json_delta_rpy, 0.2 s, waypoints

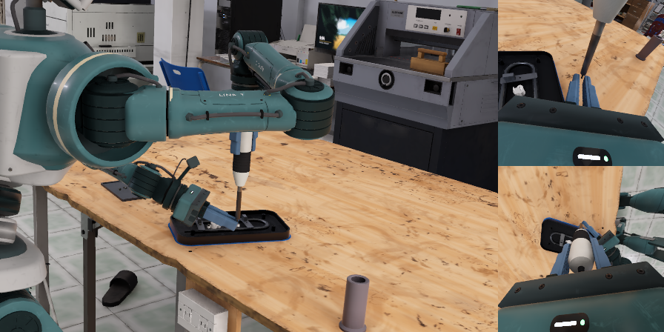R 424 -121 234, 0 0 -100, -99 -11 0, 37. L 416 -109 60, 60 -72 -35, -77 -64 0, 8. Base. Camera -485 -1133 592, 65 71 -28, 75 -66 6

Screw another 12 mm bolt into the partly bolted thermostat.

{"right": {"position": {"x": -0.2, "y": -0.6, "z": 16.1}, "rotation": {"roll": 0.1, "pitch": 0.0, "yaw": 0.1}, "grip": 0.00}, "left": {"position": {"x": -0.5, "y": 0.2, "z": 0.8}, "rotation": {"roll": 0.0, "pitch": 0.1, "yaw": 0.0}, "grip": 0.08}, "base": {"forward": 0.0, "left": -0.2, "turn_left": 0.0}}
